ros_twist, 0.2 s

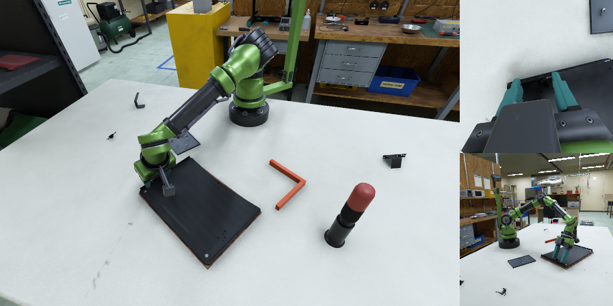R 187 -443 39, -43 -11 -90, -24 97 0, 53. Camera 678 -441 542, -65 33 -69, 47 88 -2

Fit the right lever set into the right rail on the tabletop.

twist: {linear: {x: 0.000, y: -0.001, z: -0.008}, angular: {x: -0.02, y: 0.02, z: 0.00}}
gripper: {position: 0.047}
